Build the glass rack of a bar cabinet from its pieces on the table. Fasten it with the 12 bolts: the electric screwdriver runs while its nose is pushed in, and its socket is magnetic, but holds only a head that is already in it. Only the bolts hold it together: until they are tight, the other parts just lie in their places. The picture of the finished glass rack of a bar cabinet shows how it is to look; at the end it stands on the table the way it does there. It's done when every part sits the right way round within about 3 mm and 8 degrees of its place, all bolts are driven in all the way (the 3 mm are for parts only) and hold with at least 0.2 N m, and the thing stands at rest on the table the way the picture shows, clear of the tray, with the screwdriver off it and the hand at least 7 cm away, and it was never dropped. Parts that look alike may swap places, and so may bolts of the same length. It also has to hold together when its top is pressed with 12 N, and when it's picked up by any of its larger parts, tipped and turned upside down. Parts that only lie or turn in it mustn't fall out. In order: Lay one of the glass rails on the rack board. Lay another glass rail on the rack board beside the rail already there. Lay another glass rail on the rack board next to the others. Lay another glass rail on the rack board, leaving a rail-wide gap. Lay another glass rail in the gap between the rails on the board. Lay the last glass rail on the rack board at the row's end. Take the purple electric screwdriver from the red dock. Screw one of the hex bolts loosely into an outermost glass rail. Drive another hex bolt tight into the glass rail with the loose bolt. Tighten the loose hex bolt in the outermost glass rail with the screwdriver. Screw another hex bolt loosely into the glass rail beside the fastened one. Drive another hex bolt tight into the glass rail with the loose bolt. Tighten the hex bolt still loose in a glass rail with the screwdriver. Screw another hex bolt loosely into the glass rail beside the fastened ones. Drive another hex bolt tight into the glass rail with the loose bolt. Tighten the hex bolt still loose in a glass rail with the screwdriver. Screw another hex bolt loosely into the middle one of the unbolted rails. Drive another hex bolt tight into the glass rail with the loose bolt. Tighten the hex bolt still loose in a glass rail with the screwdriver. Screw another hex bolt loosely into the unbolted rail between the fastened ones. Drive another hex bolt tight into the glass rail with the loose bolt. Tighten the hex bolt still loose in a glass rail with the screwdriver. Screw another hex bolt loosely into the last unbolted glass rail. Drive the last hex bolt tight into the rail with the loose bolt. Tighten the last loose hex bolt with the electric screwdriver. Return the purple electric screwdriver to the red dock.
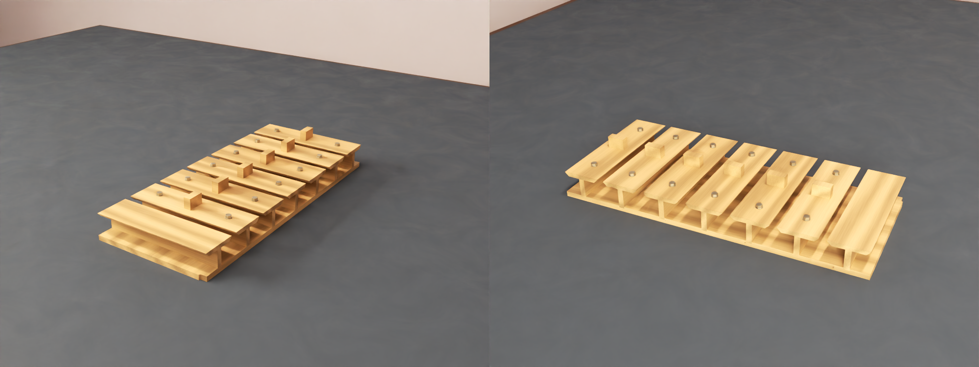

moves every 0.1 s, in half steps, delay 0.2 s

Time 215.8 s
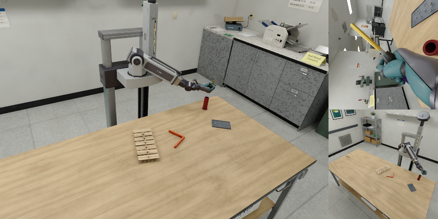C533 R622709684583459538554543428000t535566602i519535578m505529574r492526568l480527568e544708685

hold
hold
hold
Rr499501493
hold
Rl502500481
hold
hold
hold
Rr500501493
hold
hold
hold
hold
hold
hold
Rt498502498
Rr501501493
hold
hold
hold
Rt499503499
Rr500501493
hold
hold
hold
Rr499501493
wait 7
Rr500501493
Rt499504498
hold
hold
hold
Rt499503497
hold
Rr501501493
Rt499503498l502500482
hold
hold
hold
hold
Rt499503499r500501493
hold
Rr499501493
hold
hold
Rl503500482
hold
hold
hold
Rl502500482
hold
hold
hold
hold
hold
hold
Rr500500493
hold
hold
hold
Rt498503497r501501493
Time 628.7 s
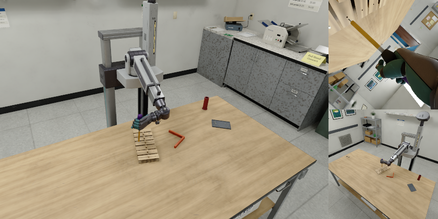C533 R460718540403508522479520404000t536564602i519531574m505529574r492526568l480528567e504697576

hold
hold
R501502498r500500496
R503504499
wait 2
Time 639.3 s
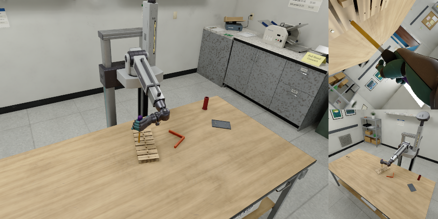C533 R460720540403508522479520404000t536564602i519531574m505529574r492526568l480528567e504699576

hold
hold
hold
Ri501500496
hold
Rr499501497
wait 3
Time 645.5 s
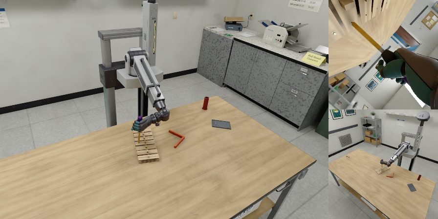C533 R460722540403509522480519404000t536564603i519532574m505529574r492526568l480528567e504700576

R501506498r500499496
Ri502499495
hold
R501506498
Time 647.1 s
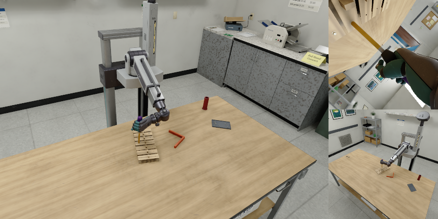C533 R460722540403509522480519404000t536564602i519532573m505529574r492526568l480528567e504700576

hold
Rr500500496
hold
Ri501499496
hold
Rr501500496
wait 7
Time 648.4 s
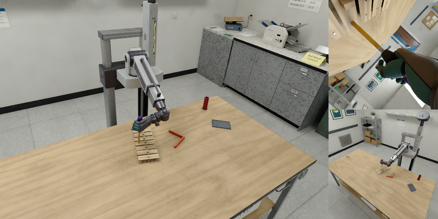C533 R460722540403509522480519404000t536564602i519531574m505529574r491526568l480528567e504700576

hold
hold
hold
Rr499500497
hold
hold
hold
hold
hold
Rr500501496
hold
Rl503501485
Rr501500496
hold
hold
hold
hold
Rl502501486
hold
hold
hold
Rr500499497
hold
hold
Rr499500496
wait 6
R499502497503500499500r500500497
R493502491507498494500
R486504486512498488500
R480508481517500481500r501500496
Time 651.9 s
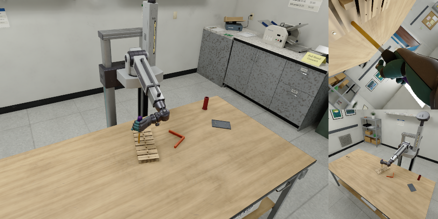C533 R459722539403510522480521404000t536564602i519531574m505529574r491526568l480528567e503699575

R472510478521502476500
R471514477521502474500
R472516478521502474500
R474516479521504476500
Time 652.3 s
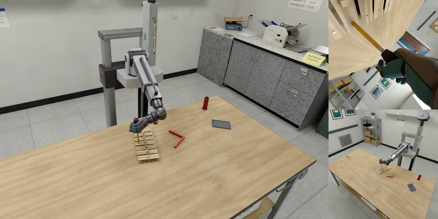C533 R454724535406521525483536408000t536564602i519531574m505529574r492526568l480528567e496693568

R478516480519504480500
R484514487516502483500
R490508492509500489500
R495502496504500495500
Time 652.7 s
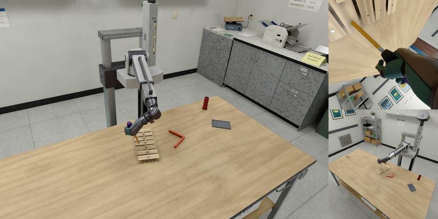C533 R449728531411532532488551415000t536564602i519531574m505529574r492526568l480528567e488688560

R499494497r500500496
R500484500501500498500
R500482500
R500488500r499500497
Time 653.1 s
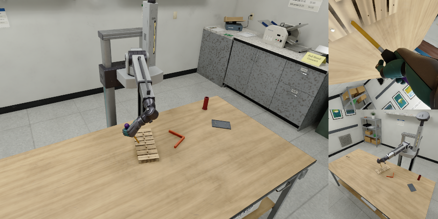C533 R448728531412534533490555417000t536564602i519531574m505529574r492526568l480528567e487687559

R501496498
hold
hold
hold
Rr500500496
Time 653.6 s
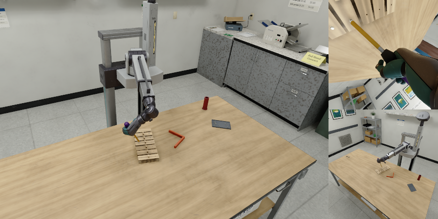C533 R448726531412535533490555417000t536564603i519531573m505529574r492526568l480528567e487686559

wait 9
Rl501501486
hold
hold
Rl502501486
hold
hold
hold
Rl502501486
hold
Rr501500496
hold
hold
hold
Rr500500496
hold
hold
Rr499500496
hold
hold
hold
Ri500499495l503501486
hold
hold
Rl502501486
hold
Ri501499496
hold
hold
hold
Rr500500496
hold
hold
hold
hold
hold
hold
hold
hold
Rr501500496
hold
hold
hold
hold
Rr500500496l501501486
hold
hold
Rr499500496l502501486
hold
Ri501499496
hold
hold
hold
hold
R508496506497502497500
R525490517495504491500
R545490532492506482500
R565494546491510475500
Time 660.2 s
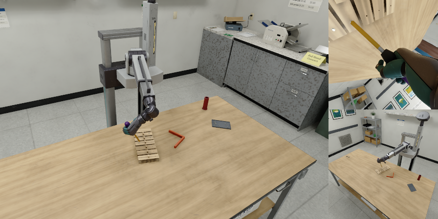C533 R451725532414538534490553416000t536564603i519531574m505529574r491526568l480528567e488684561

R574498557490512472500
R580500559491514470500
R580500559493516469500
R580500559495516470500r500500497l503501486
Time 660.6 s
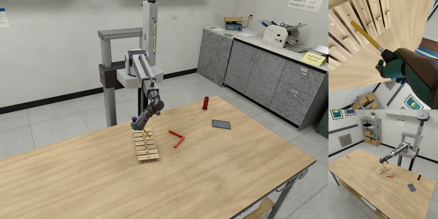C533 R467725544426556537494549413000t536564603i519531574m505529574r491526568l480528567e495677572

R578502558497516471500
R578502556499516471500
R578502558501516472500l502501486
R578504558503516471500
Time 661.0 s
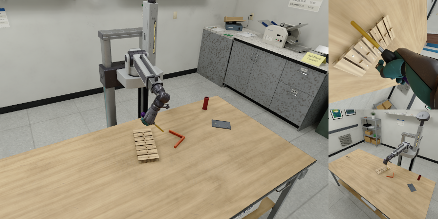C533 R484726558444571542494547412000t536564603i519531574m505529574r492526568l480528567e501673583

R580504559505516472500
R580502557506516474500
R578502556508516475500
R578506556510516476500r501500496
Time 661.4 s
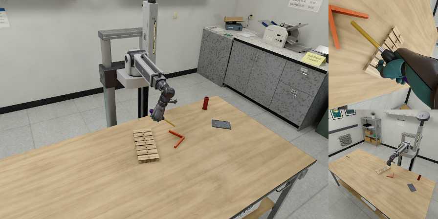C533 R502727571463579549493551414000t536564603i519531574m505529574r492526568l480528567e507670591

R580508557514516478500
R580508557515516480500i501500496
R580506557517516481500
R580506557518516482500r500500496
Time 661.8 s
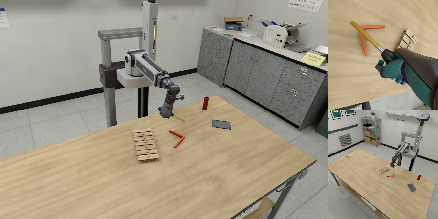C533 R521729585481578559492559419000t536564603i519531574m505529574r492526568l480528567e514670597

R581504555520516484500
R579504554521516487500i501499496
R581506555522516488500r499500496
R581506555524514490500
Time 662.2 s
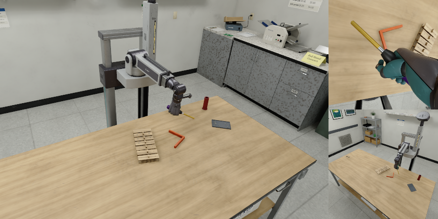C533 R539730598497571571490570429000t536564602i519532574m505529574r492526568l480528567e523672601

R581506555525514493500
R581508555525514493500
R581508555526514495500
R581508555527514498500
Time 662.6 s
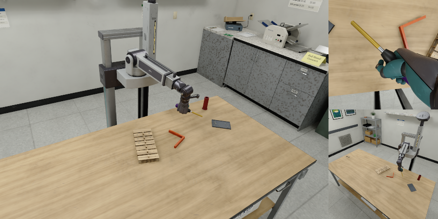C533 R557731612508557582488582444000t536564603i519532574m505529574r491526568l480528567e535676604

R579510554526512500500
R579510554528512501500
R575516553525512502500
R567530547522510505500l501501486
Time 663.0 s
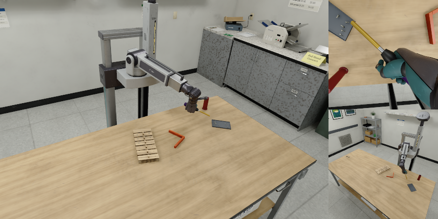C533 R575733625516540590483591463000t536564603i519532574m505529574r491526568l480528567e549683606

R553544535518508503500r500500496
R535558521512504503500
R517558511506502500500l502501486
R506546502
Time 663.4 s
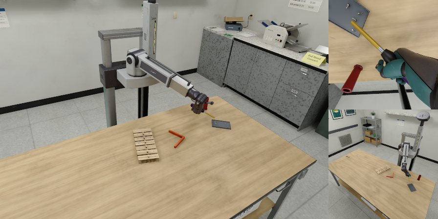C533 R587742634519528594478595477000t536564603i519532574m505529574r491526568l480528567e560695607

R501528498
R499512497
Rl502501486
hold
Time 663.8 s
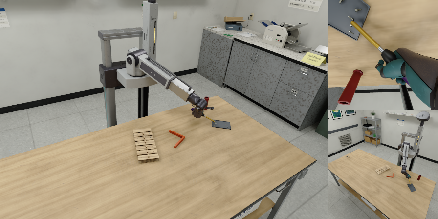C533 R588749634520526594479595478000t536564603i519532574m505529574r491526568l480528567e561701607

R499498497497500501500
Ri500498496r501500496
R501498498499500502500
hold
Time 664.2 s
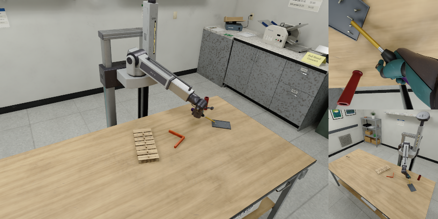C533 R588749634520527594478595477000t536564603i519531574m505529574r492526568l480528567e561701607

hold
hold
Rr500499496
hold
Ri501499495
Rr499500496
hold
hold
Rl503501486
Ri501500496
R498498499
Rr500500497l502501486
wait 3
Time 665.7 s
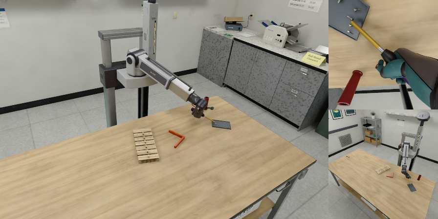C533 R588749635520527594478595478000t536564603i519532574m505529574r491526568l480528567e561701608

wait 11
Ri501499496
hold
Rr501500496
hold
hold
hold
hold
Rr500500496
hold
Rr499500496
Rl501501486
hold
hold
hold
R499500497l502501486
R500504496
R500508494
R502510494
R504508495
R504504495
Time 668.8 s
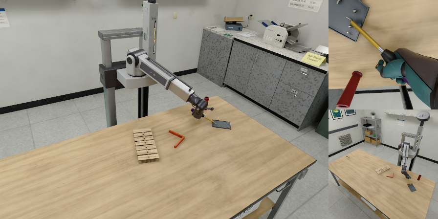C533 R588751634520527594478595478000t536564603i519532574m505529574r491526568l480528567e561702607

R504500495
R506498496
R508498497
R512498496l503501486
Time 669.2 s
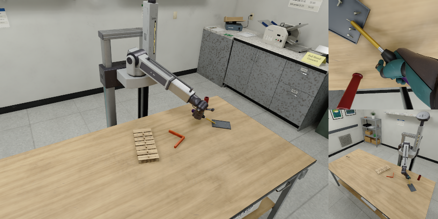C533 R590752633519527594478595478000t536564603i519532574m505529574r491526568l480528567e563703606

R516498494
R520500493r500501497
R522500494
R525498493l502501486
